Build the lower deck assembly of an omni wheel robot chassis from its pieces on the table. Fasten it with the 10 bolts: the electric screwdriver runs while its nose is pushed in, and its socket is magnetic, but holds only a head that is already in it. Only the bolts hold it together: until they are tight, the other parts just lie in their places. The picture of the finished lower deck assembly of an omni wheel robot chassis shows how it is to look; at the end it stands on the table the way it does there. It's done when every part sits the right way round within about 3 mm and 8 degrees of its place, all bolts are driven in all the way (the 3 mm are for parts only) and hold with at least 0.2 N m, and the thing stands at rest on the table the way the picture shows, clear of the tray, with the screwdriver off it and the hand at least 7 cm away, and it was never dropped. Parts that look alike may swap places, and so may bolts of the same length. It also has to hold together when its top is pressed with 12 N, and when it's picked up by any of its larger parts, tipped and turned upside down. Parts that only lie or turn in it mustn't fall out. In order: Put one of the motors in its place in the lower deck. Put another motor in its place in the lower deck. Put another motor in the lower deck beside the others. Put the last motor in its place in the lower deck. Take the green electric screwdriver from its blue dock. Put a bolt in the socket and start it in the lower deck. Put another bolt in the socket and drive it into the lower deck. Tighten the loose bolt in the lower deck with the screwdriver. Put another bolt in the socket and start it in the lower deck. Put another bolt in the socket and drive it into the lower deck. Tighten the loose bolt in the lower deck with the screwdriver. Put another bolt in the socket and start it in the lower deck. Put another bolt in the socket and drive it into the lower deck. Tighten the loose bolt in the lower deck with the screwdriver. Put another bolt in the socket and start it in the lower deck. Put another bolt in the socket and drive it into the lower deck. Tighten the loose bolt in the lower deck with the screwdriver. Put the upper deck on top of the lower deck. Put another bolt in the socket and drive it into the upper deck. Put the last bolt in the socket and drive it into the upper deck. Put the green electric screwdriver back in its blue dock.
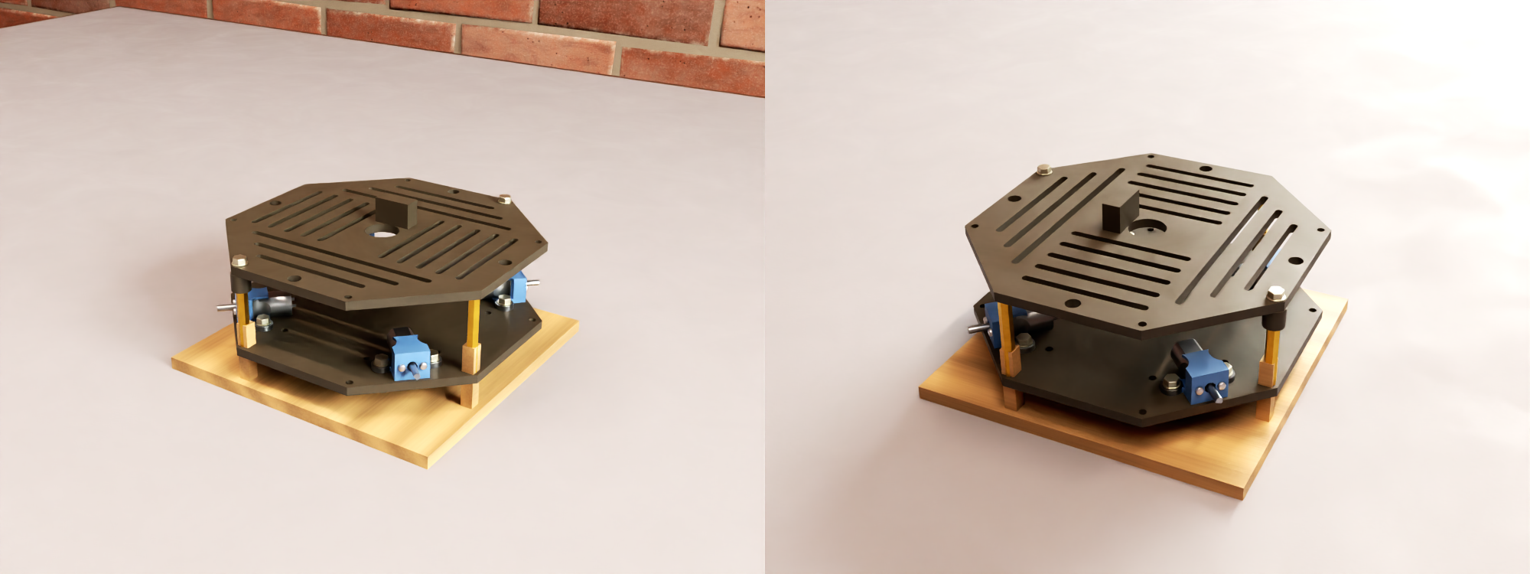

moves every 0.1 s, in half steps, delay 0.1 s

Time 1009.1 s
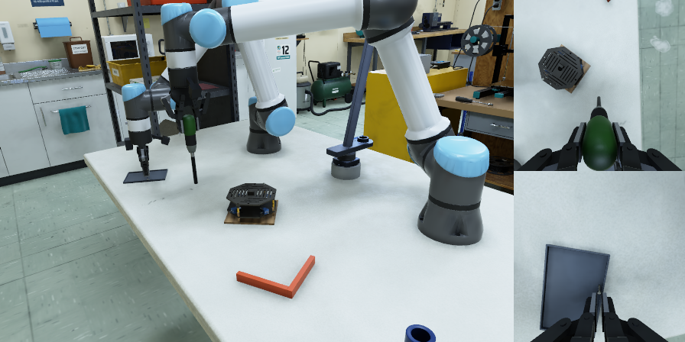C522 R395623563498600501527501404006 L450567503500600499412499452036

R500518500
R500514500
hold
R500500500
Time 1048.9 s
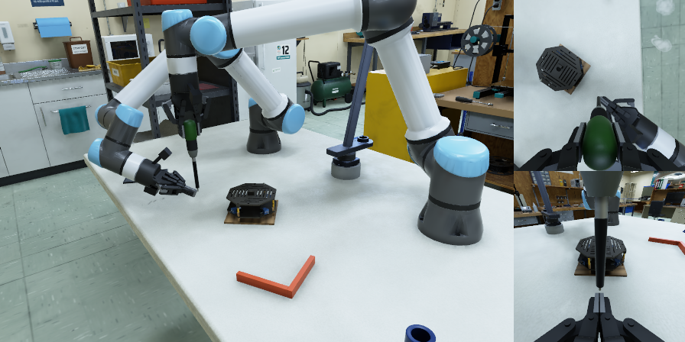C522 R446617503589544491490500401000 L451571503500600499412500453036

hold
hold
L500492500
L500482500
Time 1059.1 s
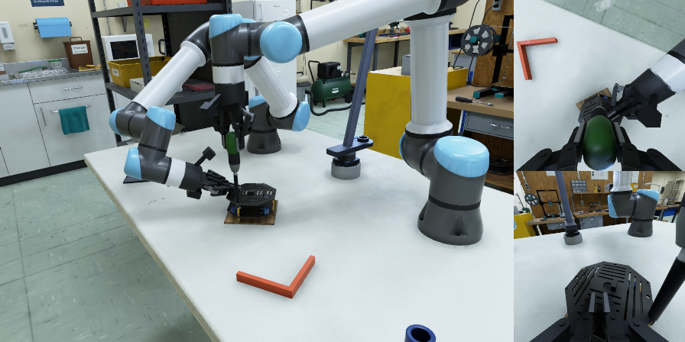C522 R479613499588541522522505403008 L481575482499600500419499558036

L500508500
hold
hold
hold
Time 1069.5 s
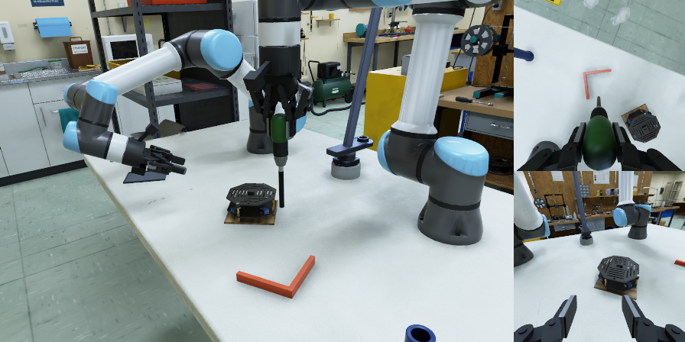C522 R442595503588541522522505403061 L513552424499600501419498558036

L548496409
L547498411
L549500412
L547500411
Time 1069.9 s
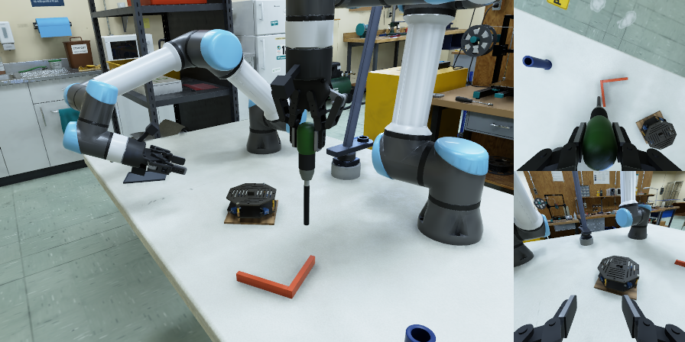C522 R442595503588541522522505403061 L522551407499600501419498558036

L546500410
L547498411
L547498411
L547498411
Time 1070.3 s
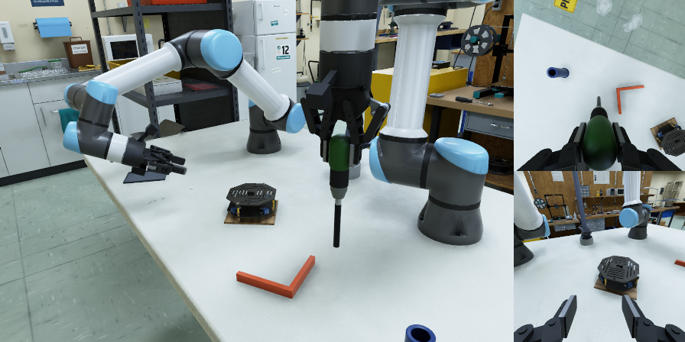C522 R442595503588541522522505403061 L533551387499600501419498558036

L547500411
L547498411
L549498412
L548500414
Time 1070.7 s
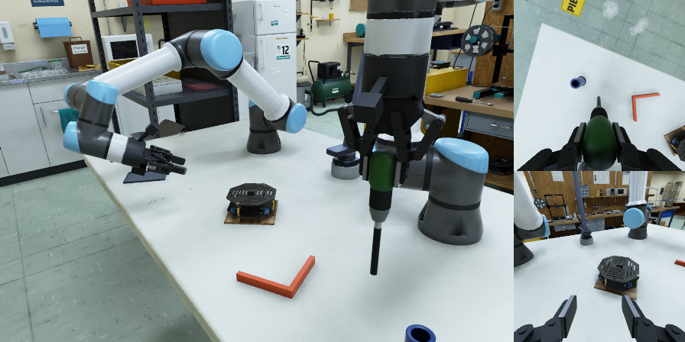C522 R442595503588541522522505403061 L543551368499600501419498558036

L544506419
L533524435
L524544456
L512560476
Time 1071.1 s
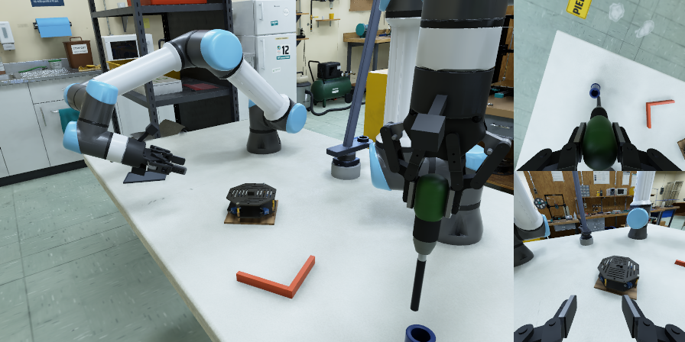C522 R442595503588541522522505403061 L551557353499600501419498558036

L503568492
L497574500
L498572503
L499570502
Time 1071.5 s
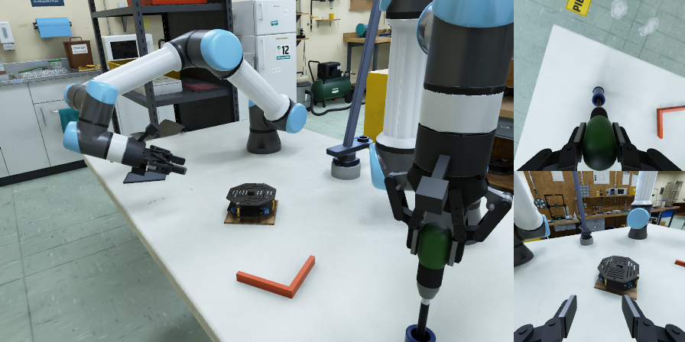C522 R442595503588541522522505403061 L551573352499600501419499558036

L500568500
L500556500
L502538501
L502518501
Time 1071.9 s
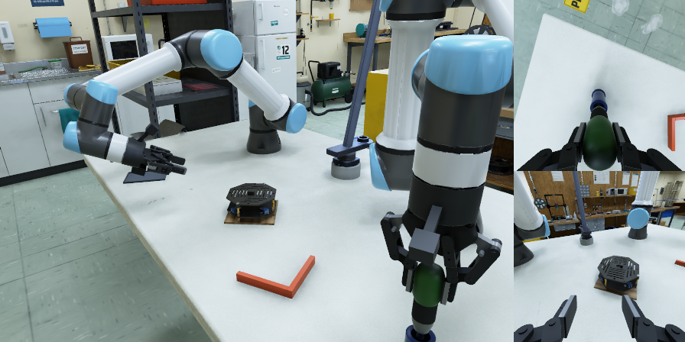C522 R442595503588541522522505403061 L552586352499600501419499558036

hold
hold
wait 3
L500500500
L500504500
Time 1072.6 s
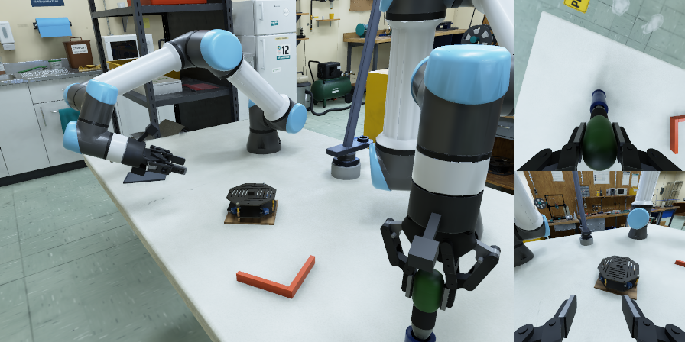C522 R442595503588541522522505403061 L552586352499600501419499558036

L500506500
L500506500
L500504500
L500504500
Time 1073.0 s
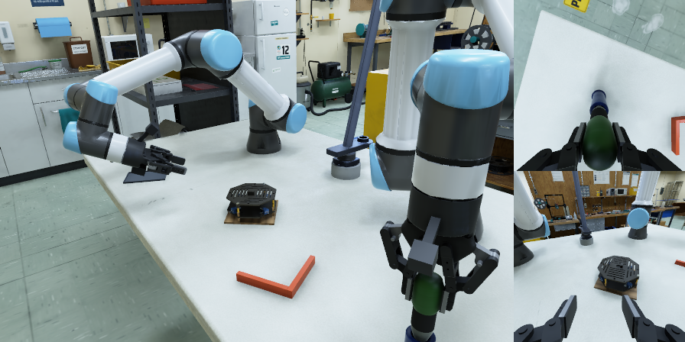C522 R442595503588541522522505403061 L552587352499600501419499558036

L500506500
L499506502
L500504500
L500506500
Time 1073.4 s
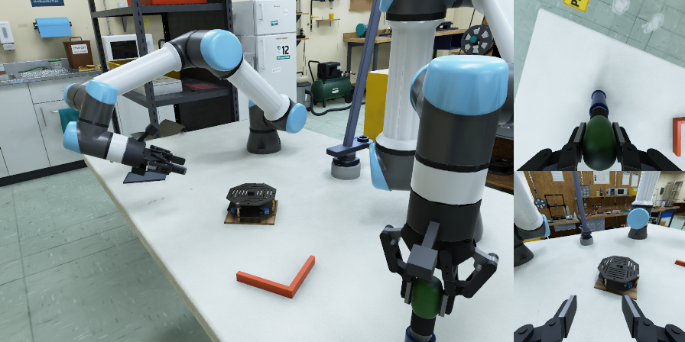C522 R442595503588541522522505403061 L552589352499600500419499558036

L500510500
L500498500
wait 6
L500500500500500500519
hold
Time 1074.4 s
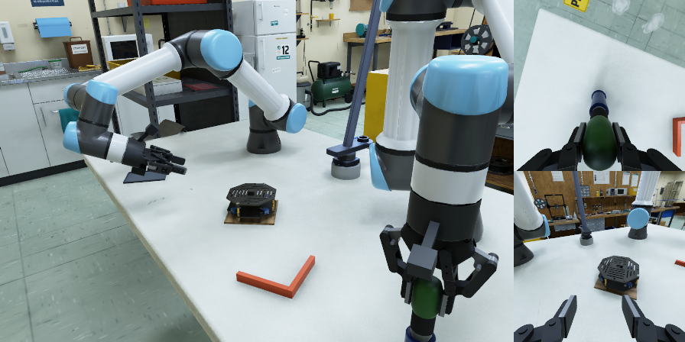C522 R442595503588541522522505403061 L552589352499600501419499558041

hold
hold
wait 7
L500498500
L500490500
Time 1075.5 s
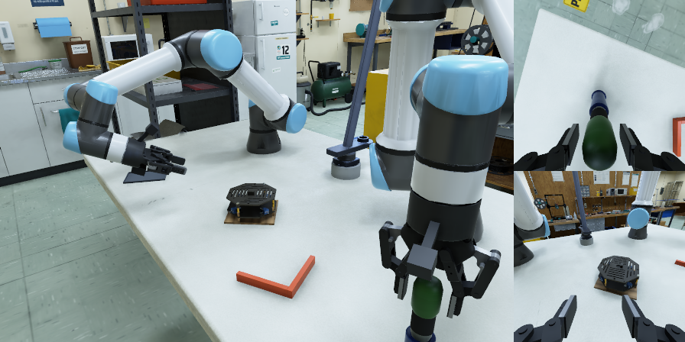C522 R442595503588541522522505403061 L552588352499600501419499558055

L500478500
L500462500
L500446500
L500440500
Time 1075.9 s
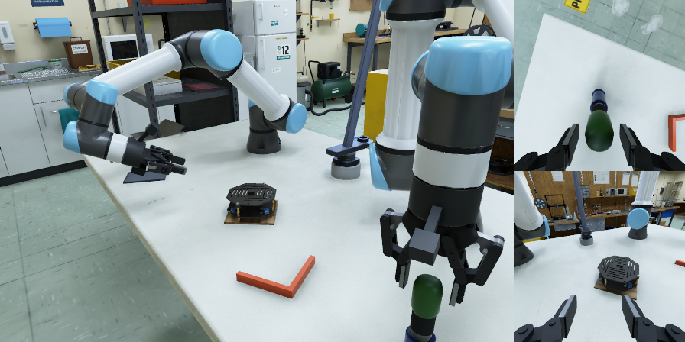C522 R442595503588541522522505403061 L552580352499600500419499558055

L500442500
L500456500
L500470500
L500488500
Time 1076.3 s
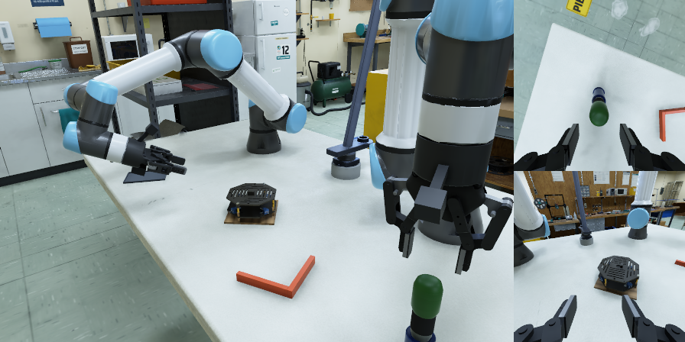C522 R442595503588541522522505403061 L552570352499600500419499558055

hold
L500500500
hold
hold
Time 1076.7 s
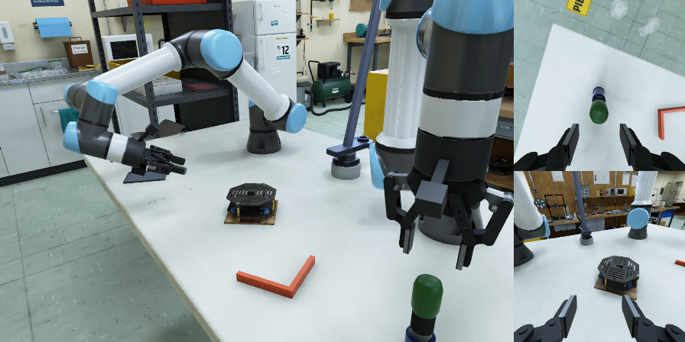C522 R442595503588541522522505403061 L552570352499600501419499558055

hold
hold
hold
hold
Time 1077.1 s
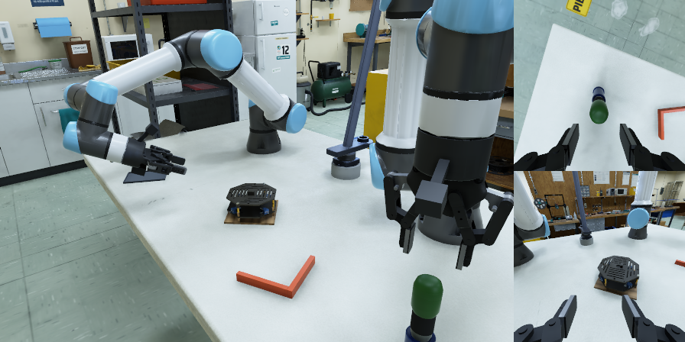C522 R442595503588541522522505403061 L552570352499600501419499558055

done
